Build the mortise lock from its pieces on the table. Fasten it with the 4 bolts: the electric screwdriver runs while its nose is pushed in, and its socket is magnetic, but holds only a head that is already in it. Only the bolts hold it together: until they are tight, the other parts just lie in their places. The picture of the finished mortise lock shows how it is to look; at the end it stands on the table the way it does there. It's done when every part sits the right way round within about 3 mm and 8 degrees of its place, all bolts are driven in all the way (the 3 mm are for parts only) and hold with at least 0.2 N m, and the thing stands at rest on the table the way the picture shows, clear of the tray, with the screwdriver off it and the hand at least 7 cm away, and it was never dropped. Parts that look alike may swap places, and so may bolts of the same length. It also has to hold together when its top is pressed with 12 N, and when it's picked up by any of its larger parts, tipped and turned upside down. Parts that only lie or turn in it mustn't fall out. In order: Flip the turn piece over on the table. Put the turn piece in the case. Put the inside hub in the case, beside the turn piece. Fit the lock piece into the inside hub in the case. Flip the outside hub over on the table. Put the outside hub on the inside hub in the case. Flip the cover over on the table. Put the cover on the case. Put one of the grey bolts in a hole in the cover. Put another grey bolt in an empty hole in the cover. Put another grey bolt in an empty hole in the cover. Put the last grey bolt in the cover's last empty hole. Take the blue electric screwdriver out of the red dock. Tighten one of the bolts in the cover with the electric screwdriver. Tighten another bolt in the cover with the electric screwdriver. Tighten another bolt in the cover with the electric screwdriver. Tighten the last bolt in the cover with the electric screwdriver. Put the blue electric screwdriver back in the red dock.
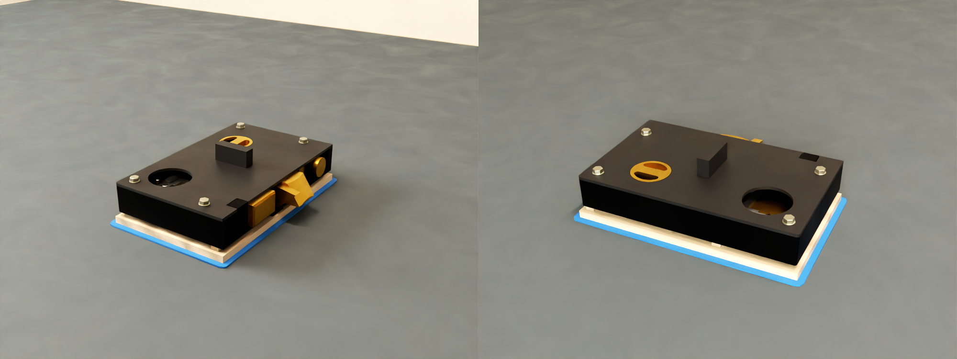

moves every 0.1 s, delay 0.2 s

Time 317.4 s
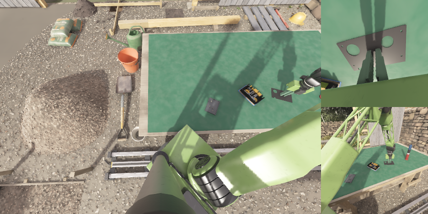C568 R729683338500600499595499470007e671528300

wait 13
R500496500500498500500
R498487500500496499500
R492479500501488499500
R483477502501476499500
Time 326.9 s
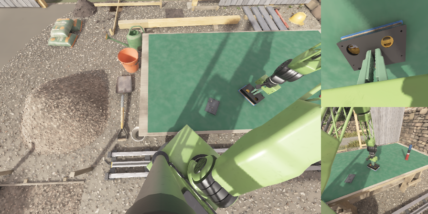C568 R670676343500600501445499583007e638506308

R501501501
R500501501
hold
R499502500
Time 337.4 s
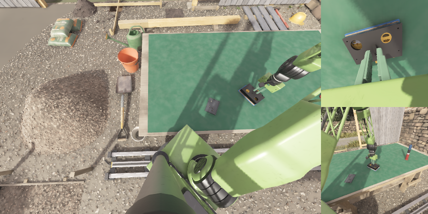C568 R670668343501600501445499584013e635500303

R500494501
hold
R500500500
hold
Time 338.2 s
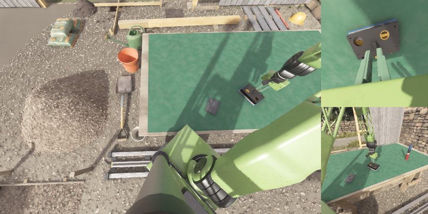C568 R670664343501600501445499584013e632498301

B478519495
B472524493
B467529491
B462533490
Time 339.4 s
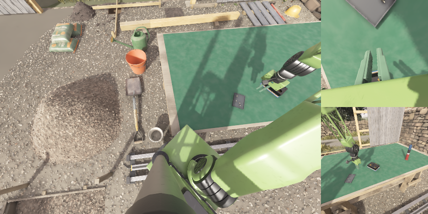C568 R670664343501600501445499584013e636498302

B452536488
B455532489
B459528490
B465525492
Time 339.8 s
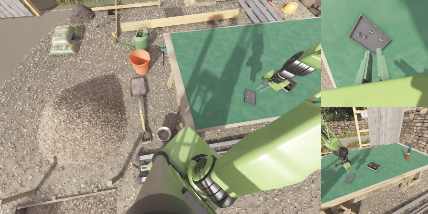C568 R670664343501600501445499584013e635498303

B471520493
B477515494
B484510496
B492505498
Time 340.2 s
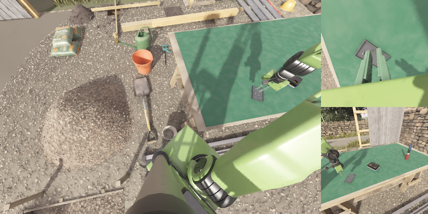C568 R670664343501600501445499584013e633498302

hold
hold
hold
hold
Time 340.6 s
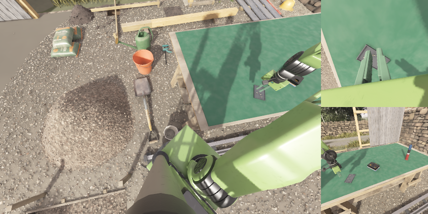C568 R670664343501600501445499584013e633498301

hold
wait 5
R500500500500500500515
R502498500500503501500
R506495500501508501538
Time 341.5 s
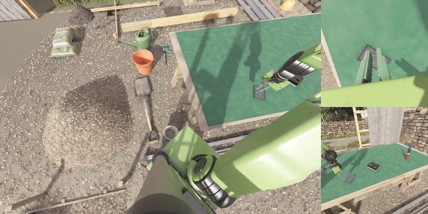C568 R670664343501600501445499584014e633498301

R513494500501515503500
R520495500500522505531
R525500500500526507500
R526504500500528508526
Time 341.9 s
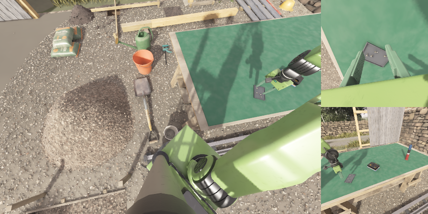C568 R676662343497600502465497594064e636499299

R527508501500529509500
R527511501500528510500
R523513501500524510500
R517513501499519508500
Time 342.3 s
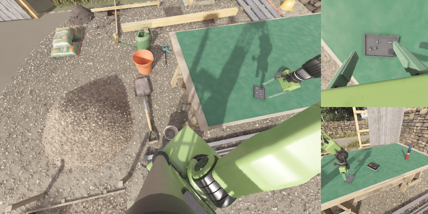C568 R689665343485599506509495600090e649506297

R510511501499513505500
R507510500500508504500
R504507500500504503500
R501502500500502501500
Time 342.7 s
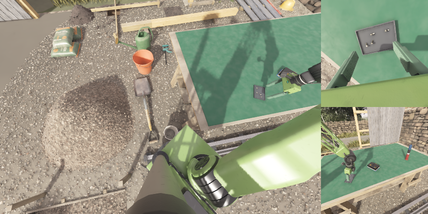C568 R694671342477597509531498595090e657512297

hold
R500500500
hold
hold
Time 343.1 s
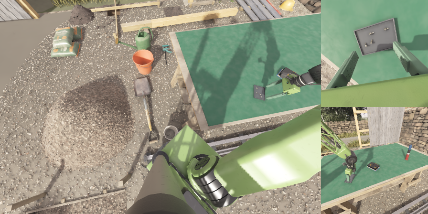C568 R695671342476597509532499595090e658513297

hold
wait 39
R499500499500499502480
R498499498501499508500
R496500496502498514460
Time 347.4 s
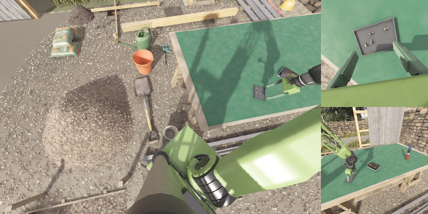C568 R695671342475596509532499595090e658513297

R494502494503497521470
R492504494505496527463
R492506494508496529500
R492506494509497528490
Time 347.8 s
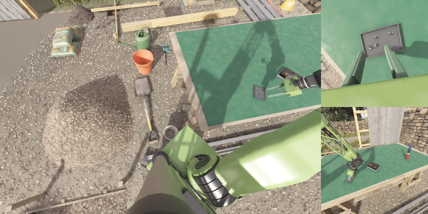C568 R692672340447584512527504596034e670523295

R492505495509498526500
R493504497509499522500
R495503498507500515500
R496502499504500509500
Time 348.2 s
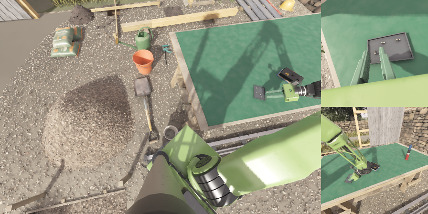C568 R688675338420557519523500597024e684540294

hold
R500500500500500502500
hold
R500501500500500500500
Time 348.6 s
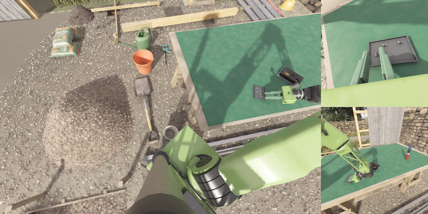C568 R687676338415549520523499597024e687544294

hold
hold
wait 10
R500500500500500500476
R499502500
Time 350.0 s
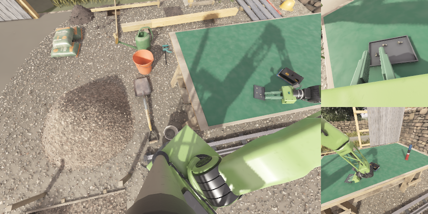C568 R687676338415549520523499597024e687544294

R498504500
R497505501
R497505501
R498505500
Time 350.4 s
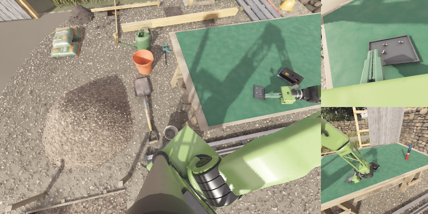C568 R686677338415549520523499597000e688545295

R499505500
R499505501
R499505501
R499504500
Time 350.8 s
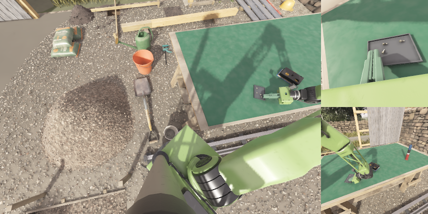C568 R685680338415549520523499597000e688547296

R500504500
R500500500
hold
hold
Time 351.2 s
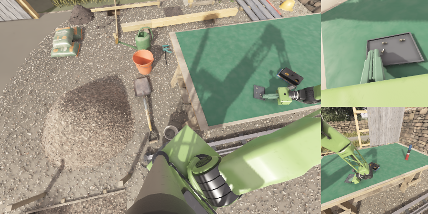C568 R685681338415549520523499597000e688547296

hold
hold
hold
hold
hold
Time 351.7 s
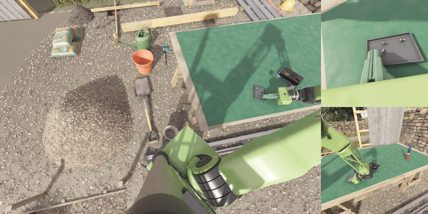C568 R685680338415549520523499597000e688547296

hold
hold
R500500500500500500514
R501499500500499500513
R502499499
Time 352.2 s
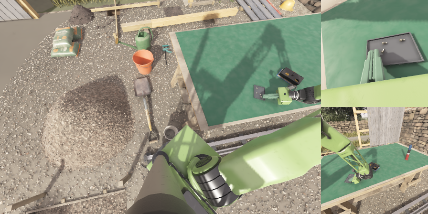C568 R685680338415549520523499597002e688547296

R501500499
hold
R498500501
R497500501
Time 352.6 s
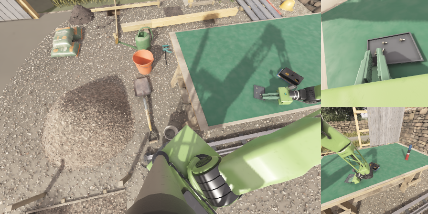C568 R686680338415549520522499598013e688547296

R496499501
R495500501
R496500501
hold
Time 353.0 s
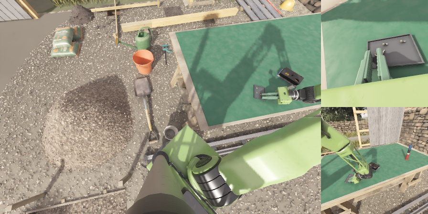C568 R684680339415549520522499598013e688547297

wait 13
R500501500
R500502500500500500496
hold
hold
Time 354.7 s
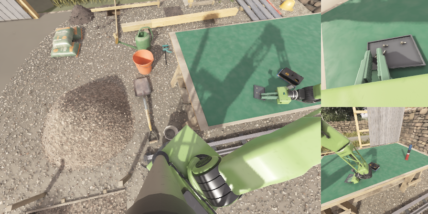C568 R684680339415549520522499598013e688547297

hold
R500501500500500500492
hold
hold
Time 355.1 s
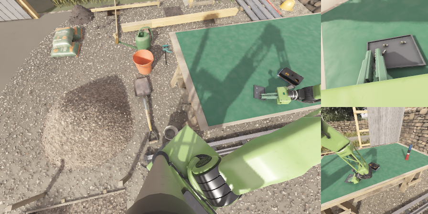C568 R684680339415549520522499598007e688547297

hold
hold
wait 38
R501497501500500499500
R505489502500499497500
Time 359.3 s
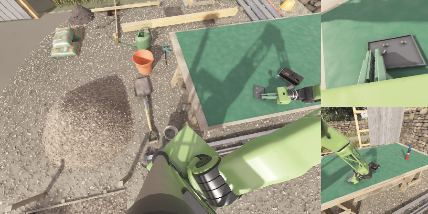C568 R684680339415549520522499598006e688547297

R513483504500497492500
R527484509500494485500
R538487514500493480500
R543490516500493478500
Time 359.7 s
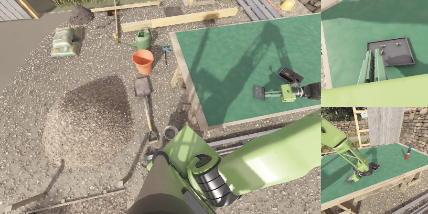C568 R690674341421559516517496599006e683540296

R546492518500493479500
R548493519500494479500
R549495520500495480500
R550495519500495480500
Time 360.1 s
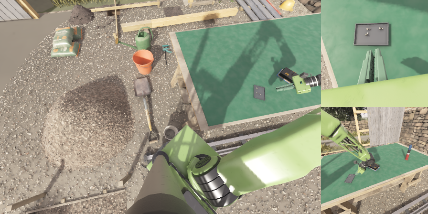C568 R710670349442581509505493600006e678535298

R550498519500495480500
R549498518500495481500
R548500518500495481500
R548501519500496481500
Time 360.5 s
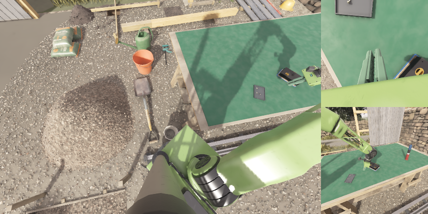C568 R735667359469595505493493600006e677536301

R548501520500496482500
R550503520500496482500
R550506519500496482500
R548508519501495483500
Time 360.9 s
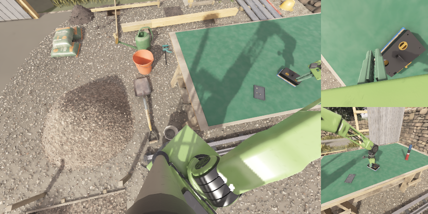C568 R753667367492600504486495599006e678541306

R541509516501495485500
R529513511500497489500
R517512507500498493500
R507507503
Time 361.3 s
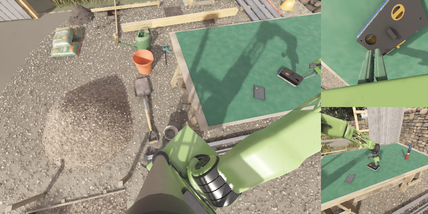C568 R771671374513599504479498598006e681550310

hold
hold
hold
hold
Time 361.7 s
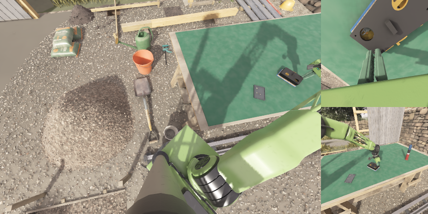C568 R772672374515599505478499598006e681551311

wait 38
R499502500
R499503500
R500503500
R500503500
R500503500
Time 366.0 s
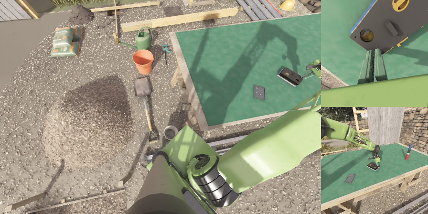C568 R772673374515599505478499598006e681552311

R500503500
R500503500
R500503500
R500502500
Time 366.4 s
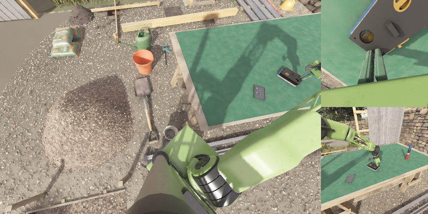C568 R772674374515599505478499598006e682552311

R500503500499500500500
hold
R500500500501500500500
R500499501501500500500
